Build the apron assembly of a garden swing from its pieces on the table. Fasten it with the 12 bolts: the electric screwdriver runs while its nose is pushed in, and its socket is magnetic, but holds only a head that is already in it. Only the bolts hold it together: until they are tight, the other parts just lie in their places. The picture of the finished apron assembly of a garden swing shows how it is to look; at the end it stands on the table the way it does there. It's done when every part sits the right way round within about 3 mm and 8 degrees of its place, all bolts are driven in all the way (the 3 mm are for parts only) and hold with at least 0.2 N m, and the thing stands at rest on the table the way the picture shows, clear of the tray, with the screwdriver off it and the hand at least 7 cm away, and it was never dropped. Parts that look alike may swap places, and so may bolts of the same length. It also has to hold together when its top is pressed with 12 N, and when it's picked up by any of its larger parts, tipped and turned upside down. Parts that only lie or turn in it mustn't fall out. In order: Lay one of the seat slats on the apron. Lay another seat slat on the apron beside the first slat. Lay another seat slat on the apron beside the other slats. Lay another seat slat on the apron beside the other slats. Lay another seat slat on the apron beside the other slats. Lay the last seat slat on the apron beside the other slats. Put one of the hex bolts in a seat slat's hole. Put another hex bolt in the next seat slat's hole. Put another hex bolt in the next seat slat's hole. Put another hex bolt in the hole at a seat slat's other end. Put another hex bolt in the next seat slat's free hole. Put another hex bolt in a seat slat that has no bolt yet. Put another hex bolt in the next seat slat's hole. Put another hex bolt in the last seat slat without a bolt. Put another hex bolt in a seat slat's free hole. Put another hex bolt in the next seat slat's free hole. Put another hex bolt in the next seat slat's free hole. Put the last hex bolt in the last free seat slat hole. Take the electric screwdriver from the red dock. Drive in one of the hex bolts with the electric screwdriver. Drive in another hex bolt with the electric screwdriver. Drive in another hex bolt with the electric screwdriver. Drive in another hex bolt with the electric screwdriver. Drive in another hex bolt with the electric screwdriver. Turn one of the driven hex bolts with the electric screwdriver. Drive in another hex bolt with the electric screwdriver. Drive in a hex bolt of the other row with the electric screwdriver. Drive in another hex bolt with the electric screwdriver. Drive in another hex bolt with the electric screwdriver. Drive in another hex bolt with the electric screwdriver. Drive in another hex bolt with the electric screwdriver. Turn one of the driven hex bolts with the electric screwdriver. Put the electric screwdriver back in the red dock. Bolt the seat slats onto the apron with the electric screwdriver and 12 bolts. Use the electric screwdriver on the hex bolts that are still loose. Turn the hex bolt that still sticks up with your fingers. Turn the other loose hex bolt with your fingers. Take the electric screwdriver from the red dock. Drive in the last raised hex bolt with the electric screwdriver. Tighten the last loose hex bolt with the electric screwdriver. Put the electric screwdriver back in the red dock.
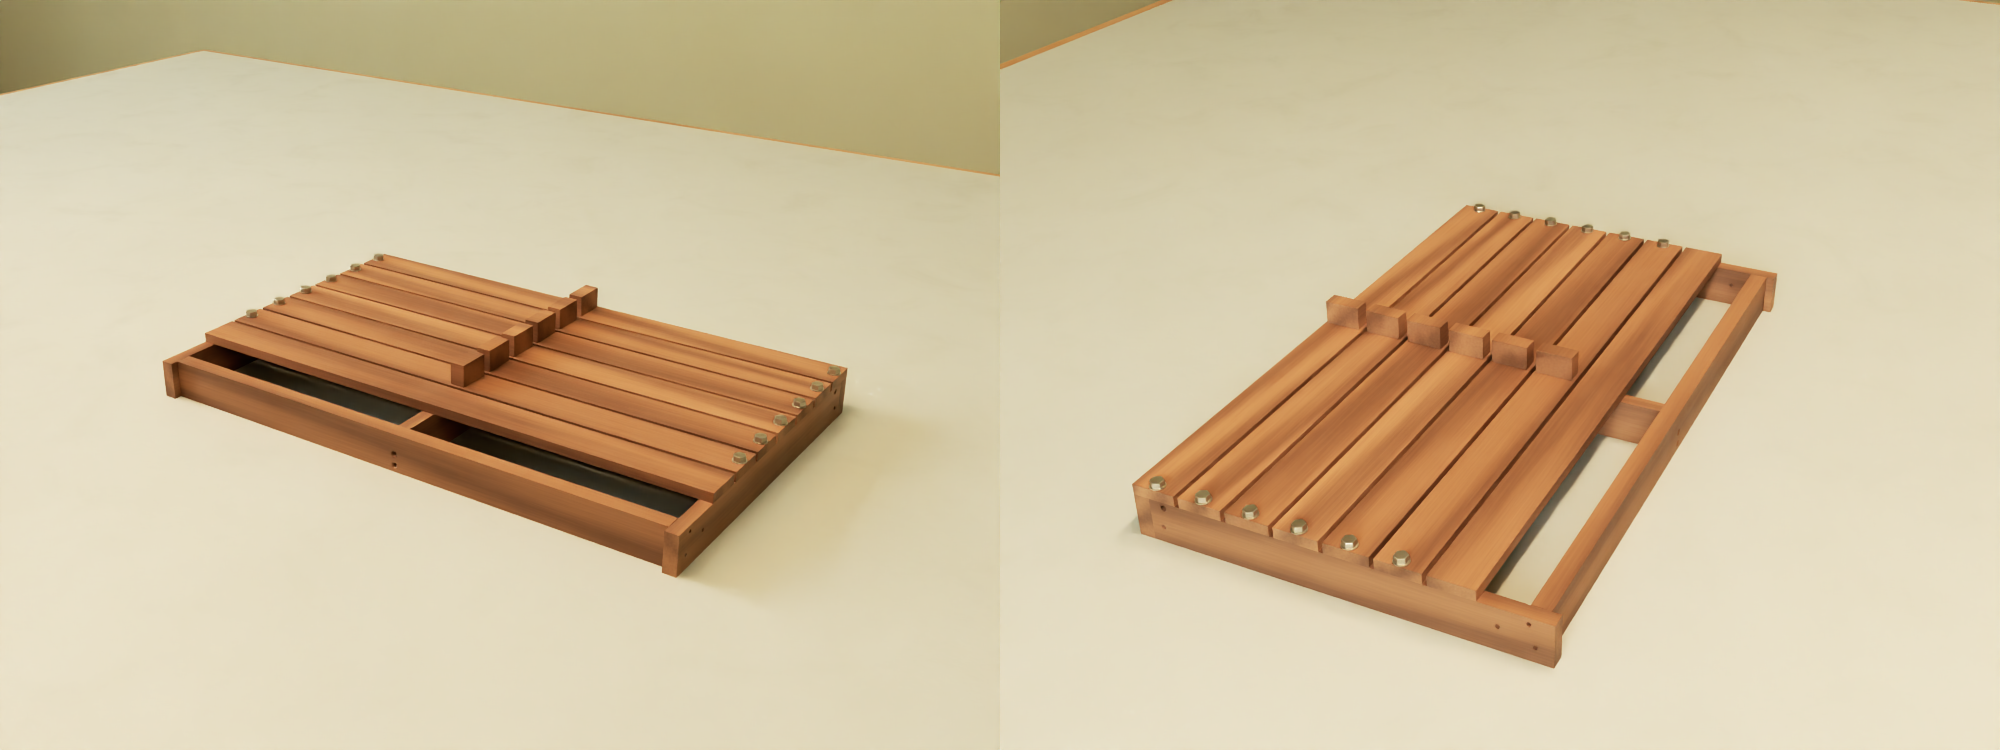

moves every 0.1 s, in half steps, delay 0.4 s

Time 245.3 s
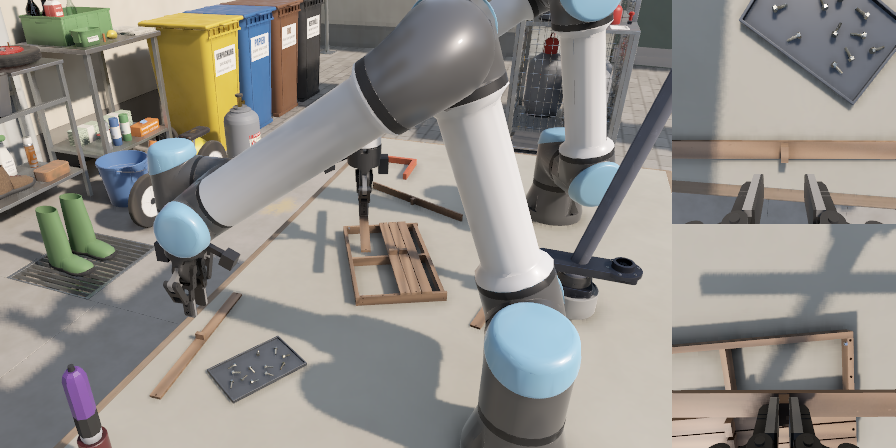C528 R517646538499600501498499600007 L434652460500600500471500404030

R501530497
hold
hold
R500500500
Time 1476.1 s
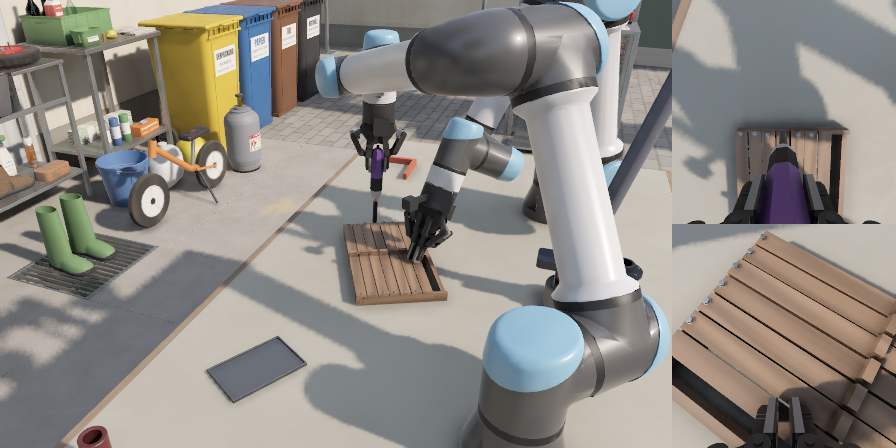C528 R541662519465590473438500578009 L522628565499600502600501508028

hold
hold
hold
hold
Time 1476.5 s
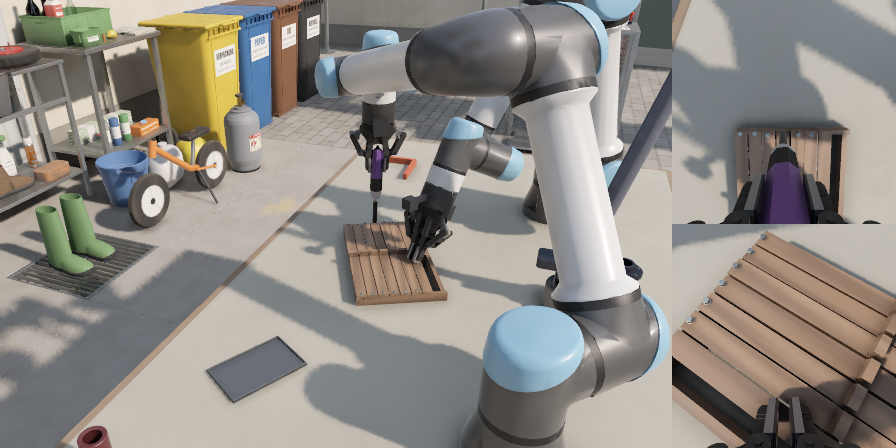C528 R541662519465590473438500578009 L522628565499600502600501508028

hold
hold
hold
hold
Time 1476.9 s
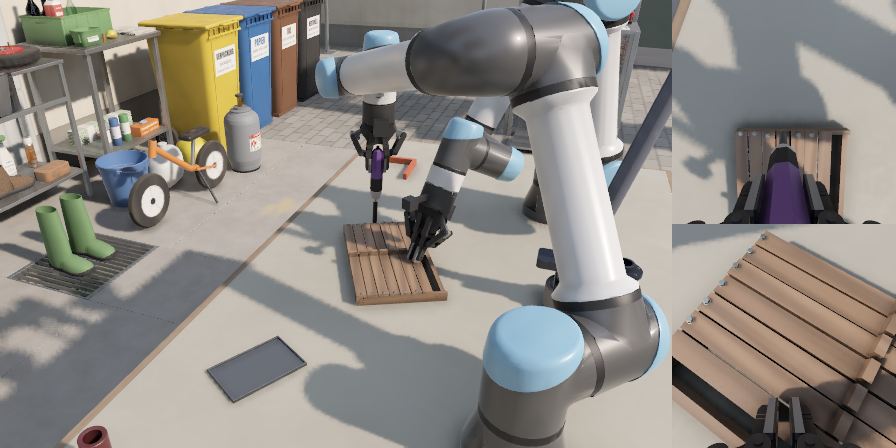C528 R541662519465590473438500578009 L522628565499600502600501508028

L499514498
hold
hold
hold
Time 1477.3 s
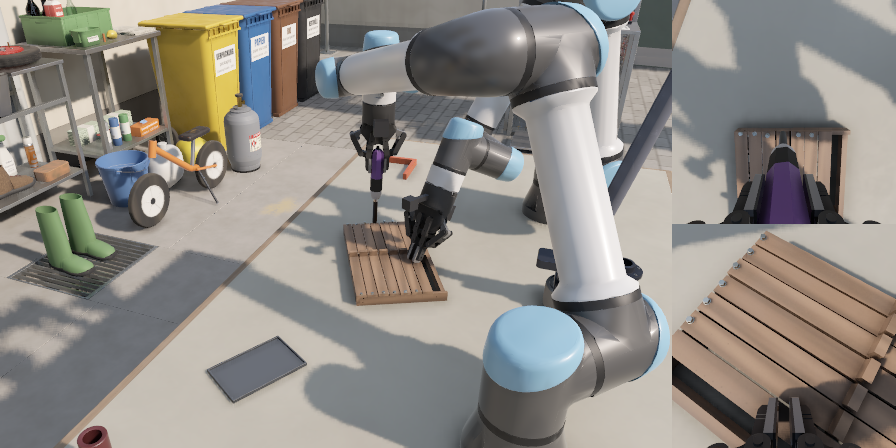C528 R541662519465590473438500578009 L522628565499600502600501508028

hold
hold
L498514501
hold
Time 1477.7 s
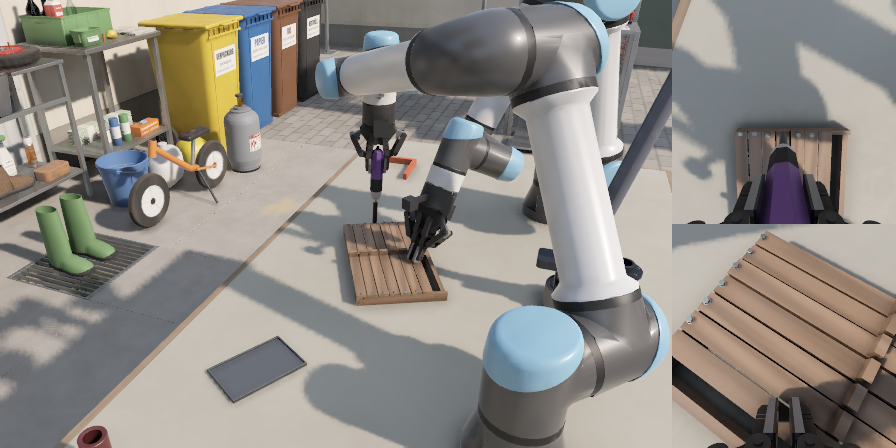C528 R541662519465590473438500578009 L522629565499600502600501508028

hold
hold
hold
hold
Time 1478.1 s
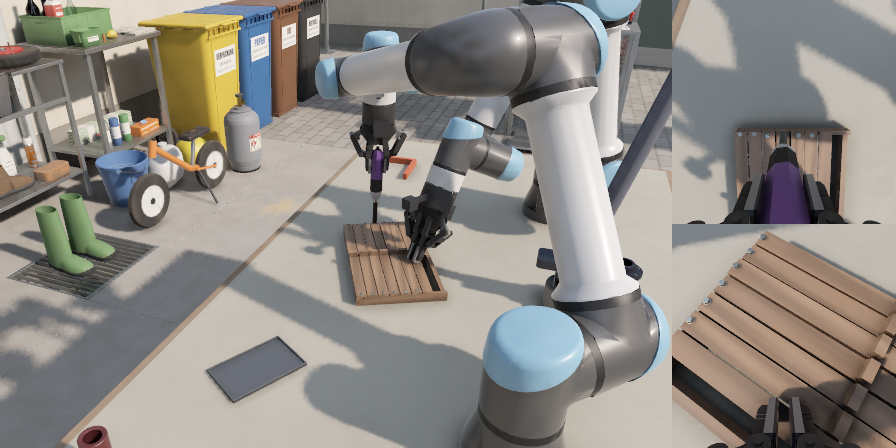C528 R541662519465590473438500578009 L522629565499600501600501508028

L499514498
hold
hold
hold
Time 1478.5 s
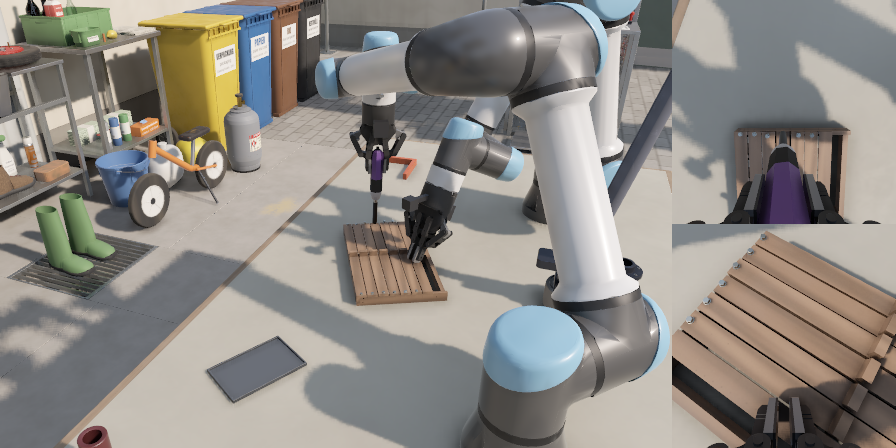C528 R541662519465590473438500578009 L522629565499600501600501508028

hold
hold
hold
hold
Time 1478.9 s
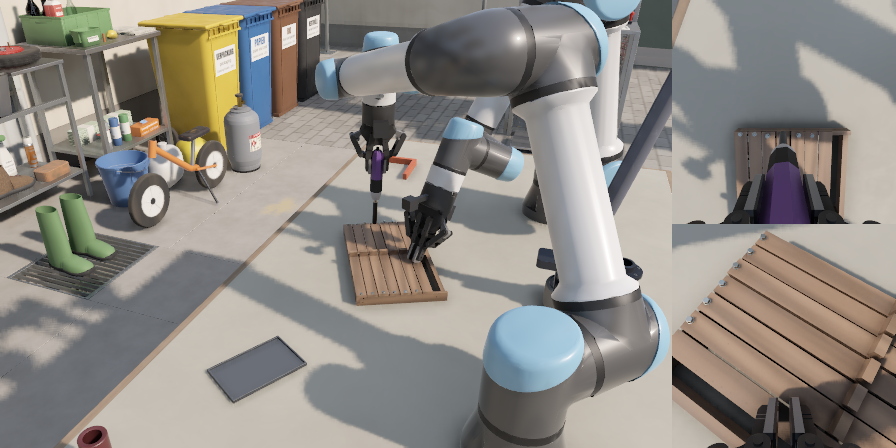C528 R541662519465590473438500578009 L522629565499600502600501509028

hold
hold
hold
hold
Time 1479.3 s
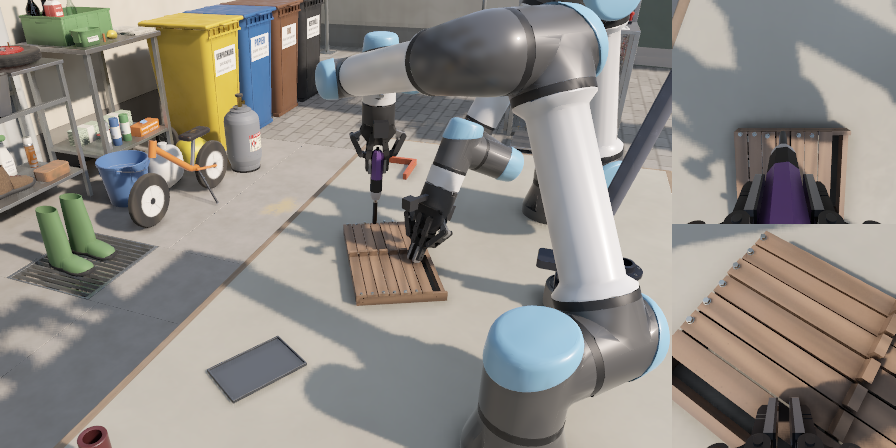C528 R541662519465590473438500578009 L522629565499600502600501508028

hold
hold
hold
hold
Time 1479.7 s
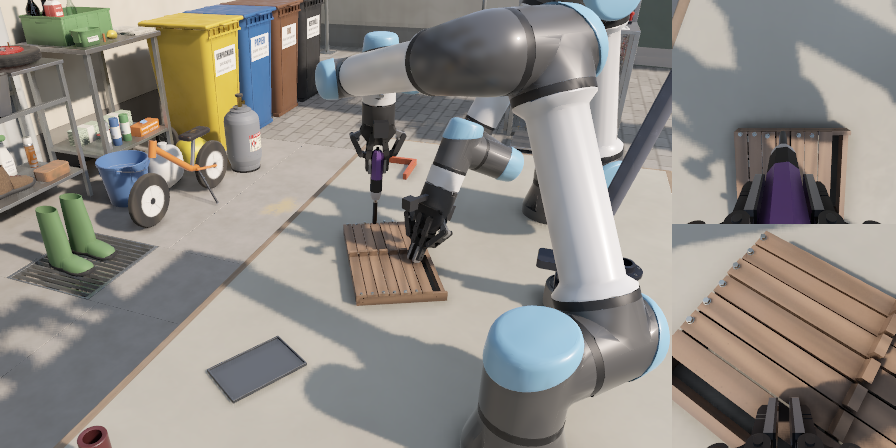C528 R541662519465590473438500578009 L522629565499600502600501508028

hold
hold
hold
hold
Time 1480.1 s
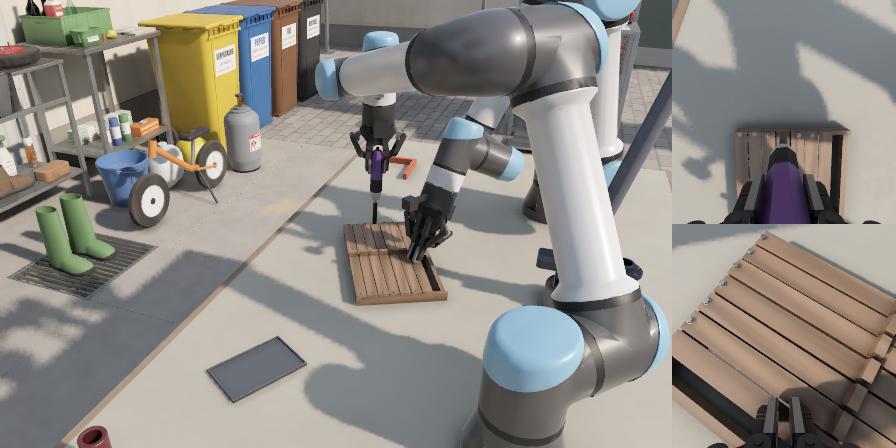C528 R541662519465590473438500578009 L522629565499600502600501508028

hold
hold
hold
hold
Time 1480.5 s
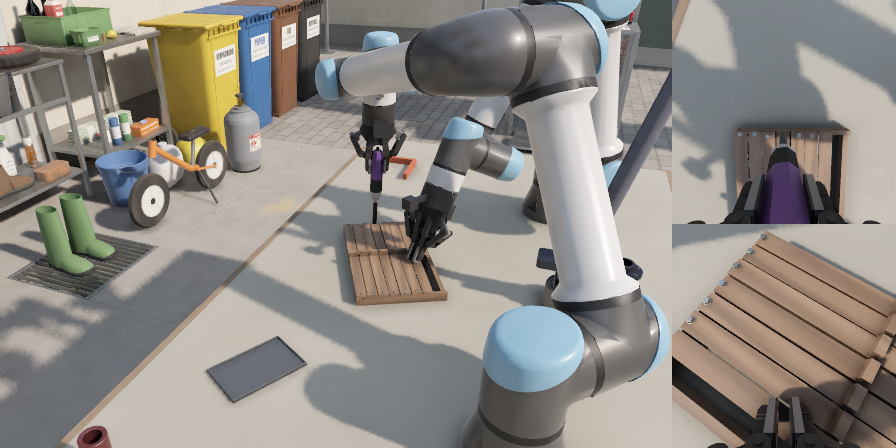C528 R541662519465590473438500578009 L522629565499600502600501508028

hold
hold
hold
hold
